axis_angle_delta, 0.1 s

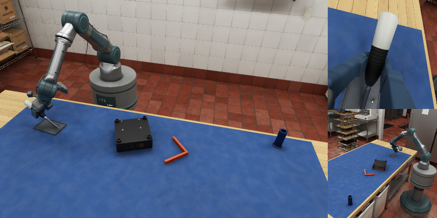R 562 -189 73, -20 -56 -81, -98 20 10, 26. Base. Camera 1429 695 884, -79 -17 -59, -23 97 3

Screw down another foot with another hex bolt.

position: 0.0 0.0 -0.1; rotation: -0.46 0.14 -0.88 0.1; gripper: 0.0
base: 0.0 0.0 0.0
